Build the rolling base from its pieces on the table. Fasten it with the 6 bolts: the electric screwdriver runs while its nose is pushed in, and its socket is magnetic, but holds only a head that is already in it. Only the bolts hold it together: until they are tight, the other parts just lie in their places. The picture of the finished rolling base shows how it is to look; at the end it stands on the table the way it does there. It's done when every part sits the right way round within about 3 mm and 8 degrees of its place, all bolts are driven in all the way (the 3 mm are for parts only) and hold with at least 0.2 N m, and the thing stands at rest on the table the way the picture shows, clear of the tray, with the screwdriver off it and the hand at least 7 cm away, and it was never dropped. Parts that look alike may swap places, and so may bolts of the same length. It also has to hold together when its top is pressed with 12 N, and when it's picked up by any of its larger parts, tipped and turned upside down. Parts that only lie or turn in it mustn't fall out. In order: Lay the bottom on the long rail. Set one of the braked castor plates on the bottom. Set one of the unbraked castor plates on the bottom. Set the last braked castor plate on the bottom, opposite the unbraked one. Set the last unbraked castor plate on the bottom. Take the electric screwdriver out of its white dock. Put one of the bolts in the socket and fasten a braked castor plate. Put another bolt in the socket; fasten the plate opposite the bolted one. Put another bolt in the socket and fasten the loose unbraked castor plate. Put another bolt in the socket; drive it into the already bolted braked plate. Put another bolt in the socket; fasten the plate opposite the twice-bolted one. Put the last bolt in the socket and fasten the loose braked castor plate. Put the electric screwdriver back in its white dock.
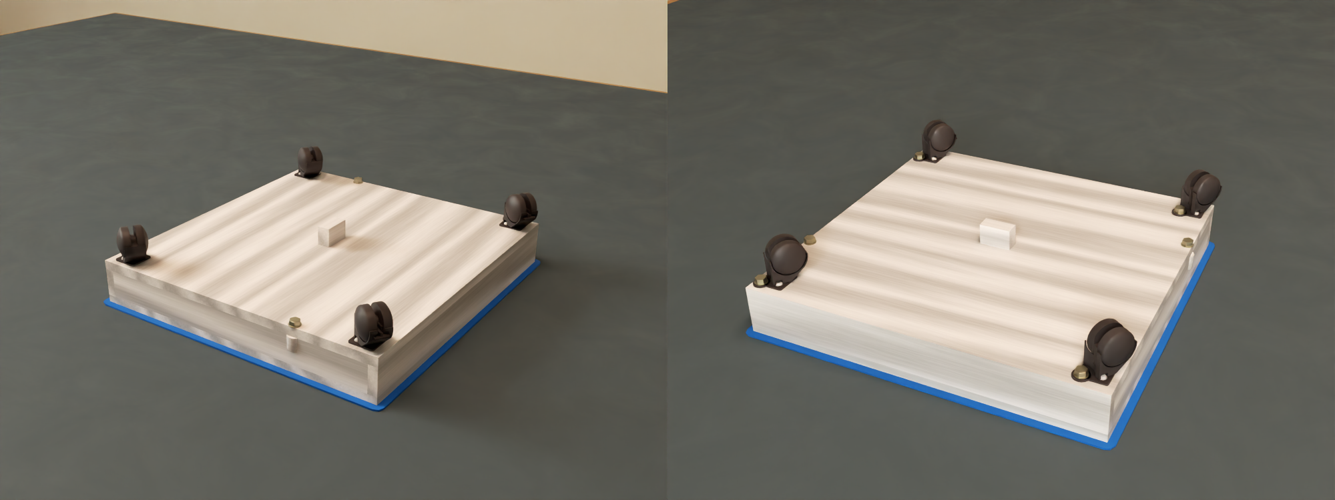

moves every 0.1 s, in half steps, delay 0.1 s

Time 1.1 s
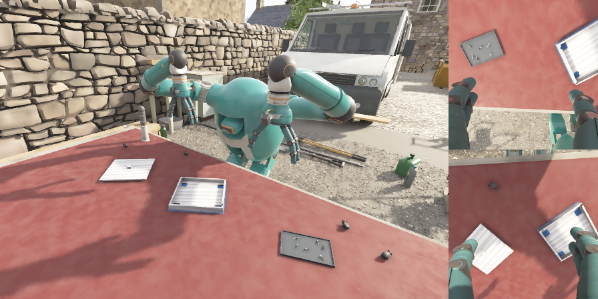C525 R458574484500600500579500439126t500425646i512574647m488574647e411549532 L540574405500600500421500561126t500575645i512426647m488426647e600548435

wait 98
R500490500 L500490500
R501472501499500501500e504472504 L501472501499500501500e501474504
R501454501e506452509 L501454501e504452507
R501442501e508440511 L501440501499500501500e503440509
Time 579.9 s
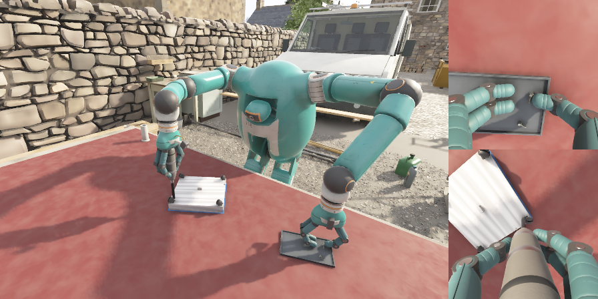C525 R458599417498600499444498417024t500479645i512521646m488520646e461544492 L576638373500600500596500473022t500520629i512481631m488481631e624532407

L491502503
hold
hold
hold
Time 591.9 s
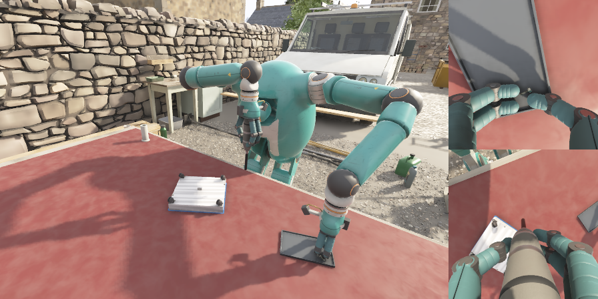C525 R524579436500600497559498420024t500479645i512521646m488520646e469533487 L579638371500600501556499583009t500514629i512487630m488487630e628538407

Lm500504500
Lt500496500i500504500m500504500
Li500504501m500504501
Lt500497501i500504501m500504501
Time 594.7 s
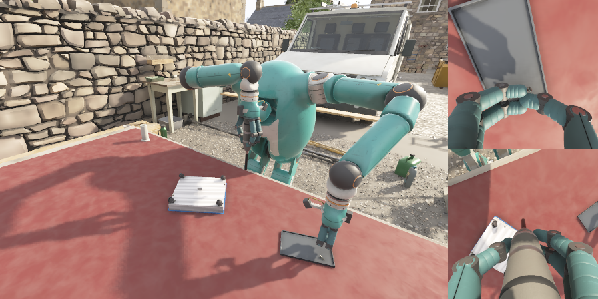C525 R524579436500600497559498420024t500479645i512521646m488520646e469533487 L579632371500600501556499583000t500504629i512496631m488497630e630535408

hold
Lt500497498i500503498m500502499
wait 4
L500498503499498501500
L494498508498494507500
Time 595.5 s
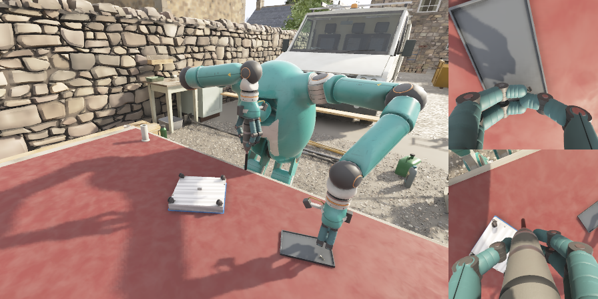C525 R524579436501600497559498420024t500479645i512521646m488520646e469533487 L579632371499600500555500584000t500504629i512496631m488497630e631535408

L487496518498486513500
L478494532500478520500
L472490546502470528500
L466488557506460538500
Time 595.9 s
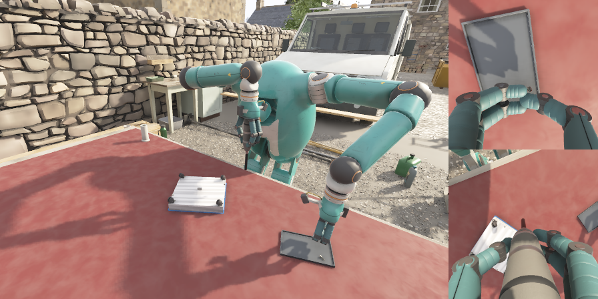C525 R524579436501600497559498420024t500479645i512521646m488520646e469533487 L574631377486599499541507591000t500504629i512496631m488497630e637533411

L459486564509456544500
L455484569512454547500
L455486571516454548500
L456486570519456548500
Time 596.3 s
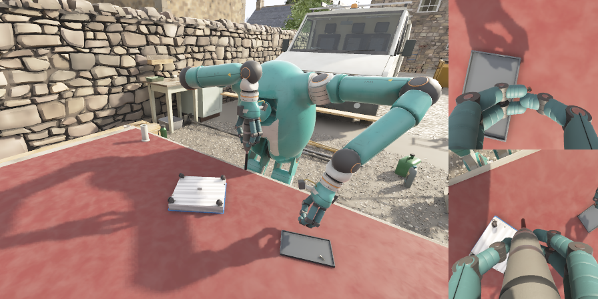C525 R524579436501600497559498420024t500479645i512521646m488520646e469533487 L564627392454589497505507600000t500504629i512496631m488497630e646531416

L459488562519464543500t500496497
L471492545516476531500i500504498m500503498
L480496531512484521500
L484496524511488517500
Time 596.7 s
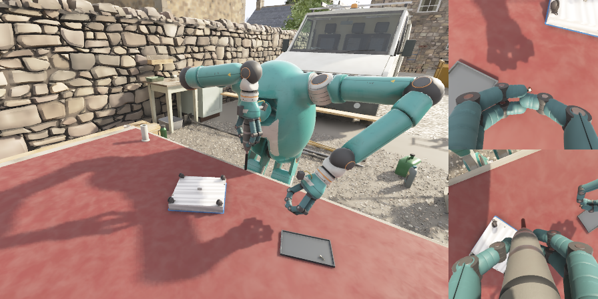C525 R524579436501600497559498420024t500479645i512521646m488520646e469533487 L557625402435576495484494599000t500504629i512496631m488497630e650531418

L484496524511490517500
L484498524510488516500e515528507
Re501500499 L483498525510488516500i500503498
L484498529511488517500e529548519
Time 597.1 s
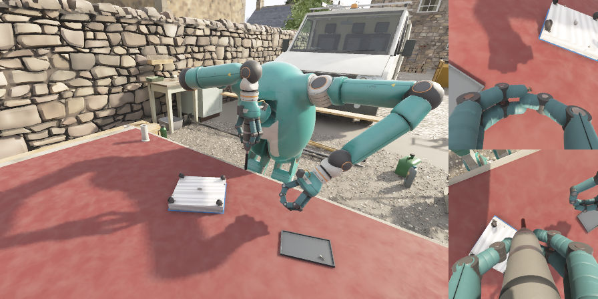C525 R524579436500600497559498419024t500479645i512521646m488520646e468536486 L552623407425566495478482596000t500504629i512497631m488497630e652537420

L480482522511486520500
L484510535517488517500
L481498527514488520500
L478492529517486523500
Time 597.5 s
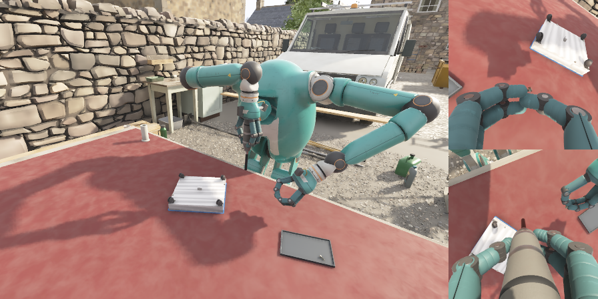C525 R524580436501600497559498420024t500479645i512521646m488520646e469533487 L549623413418557495473470591000t500504629i512497631m488497630e659549425

L468492548526482533500
L459490562535480544500
L456488564540480550500
L454488564542484549500i500503498
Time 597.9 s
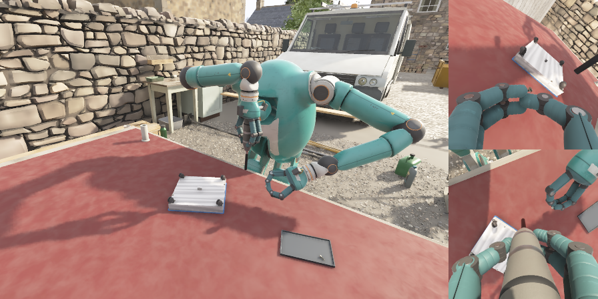C525 R524579436501600497559498420024t500479645i512521646m488520646e469533487 L540620425406532493475441577000t500504629i512497630m488497630e665574439

L451490567543488547500e483608563
L451492561539492543500
L455494543528496532500
L460492525515500519500
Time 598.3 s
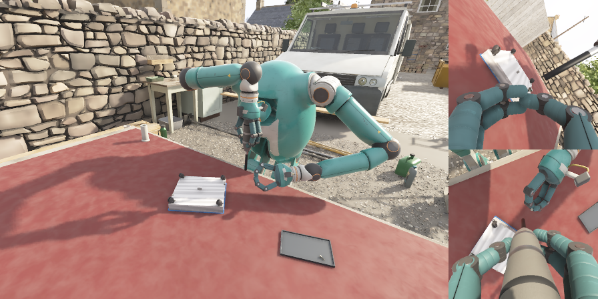C525 R524579436500600497559497420024t500479645i512521646m488520646e469533487 L529617437400503492493417555000t500504629i512497630m488497630e659593450

L469498511507502507500
L479500501
L490500498500500500500
hold
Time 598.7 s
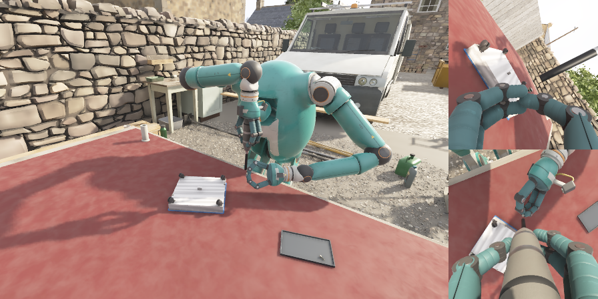C525 R524579436500600497559498420024t500479645i512521646m488520646e469533487 L525617438400501492495415553000t500504629i512497630m488497630e655597449

hold
hold
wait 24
R501500501500502500500
R507508504500510500500
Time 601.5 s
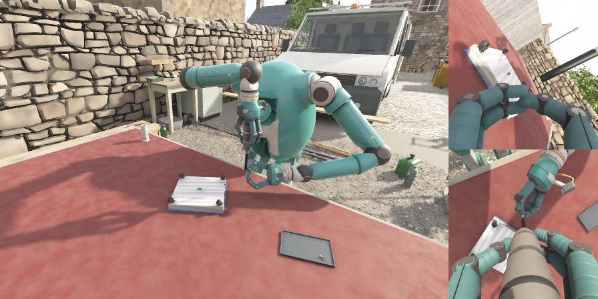C525 R524580436500600497559498419024t500479645i512521646m488520646e469533487 L525617438400501492495415553000t500504629i512497630m488497630e655597449

R511516506500516500500
R508516506500518500500
R503512503500518500500
R500508500500518500500
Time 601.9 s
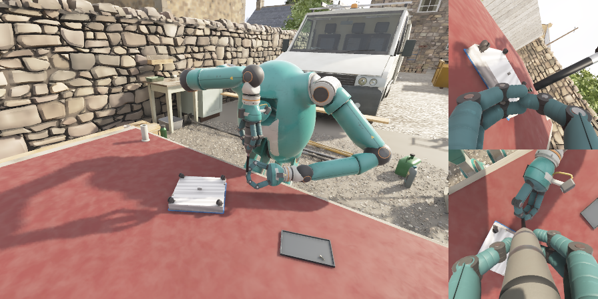C525 R525583437500600497547498412024t500479645i512521646m488520646e469535487 L525617438400501492495415553000t500504629i512497630m488497630e655597449

R500504500500518500500
R500502503500520500500
R500500503500520500500
R499500501500518500500
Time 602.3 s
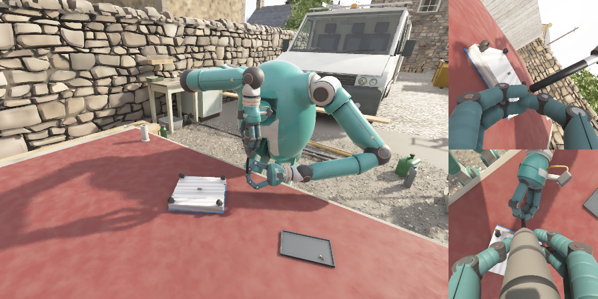C525 R525584437500600497535498406024t500479645i512521646m488520646e469536487 L525617438400501492495415553000t500504629i512497630m488497630e655597449

R499500501500518500500
R497498500500520500500
R499498499500522500500
R501498499500524500500
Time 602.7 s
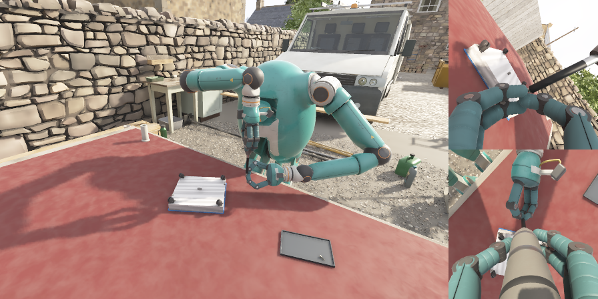C525 R525584437500600497521498402024t500479645i512521646m488520646e469536487 L525617438400501492495416553000t500504629i512497630m488497630e655597449

R504500499501524501500
R504498501501522501500
R503498503500522500500
R501498504499518499500
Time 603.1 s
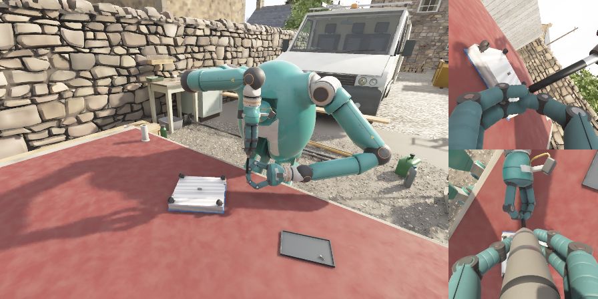C525 R526584437499600498501498400024t500479645i512521646m488520646e470536486 L525617438400501492495415553000t500504629i512497630m488497630e655597449

R500500503500510500500
R499500501500496500500
R499498499500482500500
R499498499500472500500
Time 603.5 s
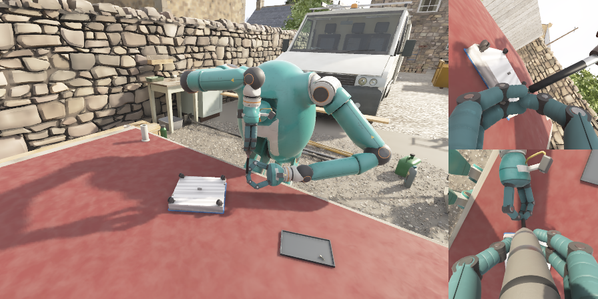C525 R525584437499600498505498400024t500479645i512521646m488520646e469536486 L525617438400501492495415553000t500504629i512497630m488497630e655597449

R499498499500468500500
R499500499500468500500
R499498499500468500500
R500498500500468500500
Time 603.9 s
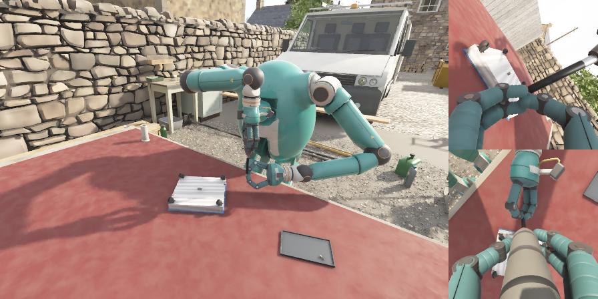C525 R525584437500600497528498404024t500479645i512521646m488520646e469537487 L525617438400501492495415553000t500504629i512497630m488497630e655597449

R500498500500468500500
R500500500500468500500
R500500500501468501500
R500500500501466501500
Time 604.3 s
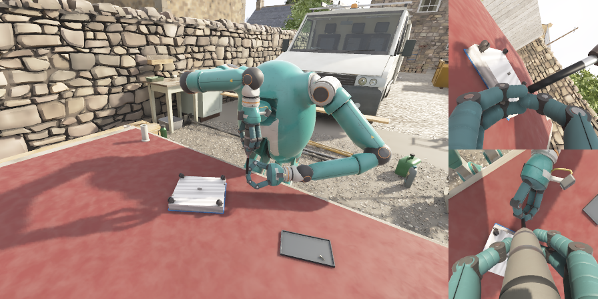C525 R525584437500600498553498415024t500479645i512521646m488520646e469537487 L525617438400501492495415553000t500504629i512497630m488497630e655597449

R500498500500468500500
R499498499500468500500
R499500499500468500500
R500500497500468500500
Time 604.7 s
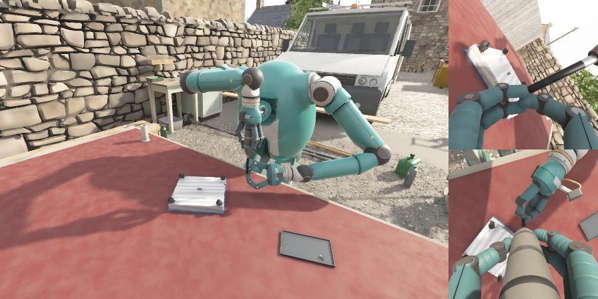C525 R525585437501600497570498429024t500479645i512521646m488520646e469537487 L525617438400501492495416553000t500504629i512497630m488497630e655597450

R501498499500468500500
R501498499500466500500
R500500500500468500500
R501500501500468500500
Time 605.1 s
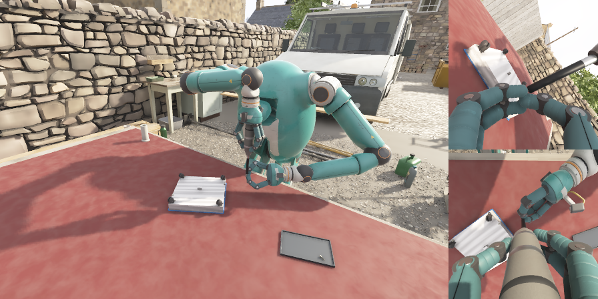C525 R525585436501600498585498448024t500479645i512521646m488520646e469538487 L525617438400501492495415553000t500504629i512497630m488497630e655597449

R501498501500468500500
R500498500500468500500
R500500500500474500500
R500500500500494500500
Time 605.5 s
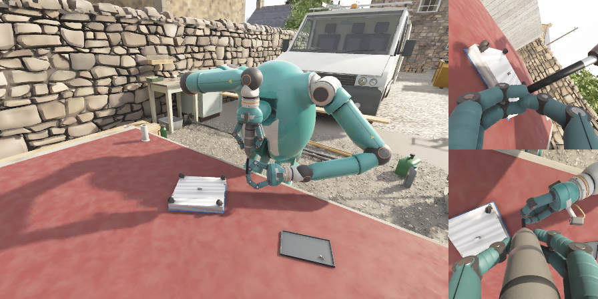C525 R526585436502600498595498469024t500479645i512521646m488520646e469538487 L525617438400501492495416553000t500504629i512497630m488497630e655597449

R500498500500512500500
R500498500500524500500
R500498500500526500500
R500498500500516500500
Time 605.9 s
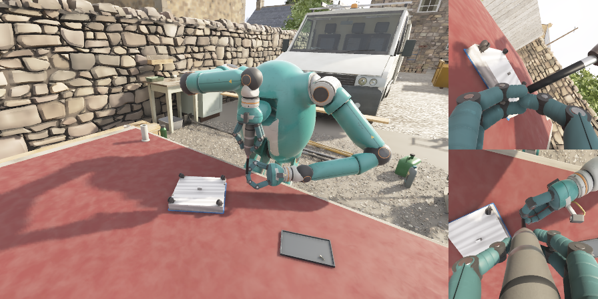C525 R525585436501600498590498456024t500479645i512521646m488520646e469538487 L525617438400501492495415553000t500504629i512497630m488497630e655597449

R500498500500506500500
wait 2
Lt500497498m500502499
Lt500498499i500502499m500501499
Lt500499500i500501499m500501500
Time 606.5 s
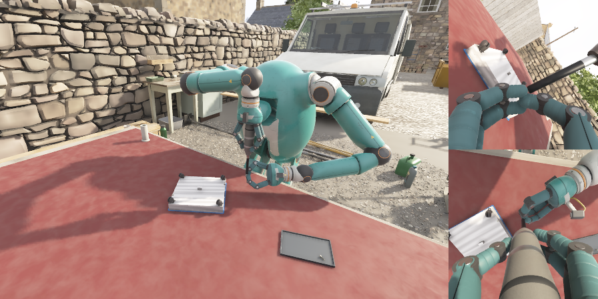C525 R525584436501600498589498454024t500479645i512521646m488520646e469538487 L525617438400501492495416553000t500504629i512497630m488497630e655597449

L499504501m500501500
L499510501t500500499i500500499m500501500
L500516500t500501500
L500520500
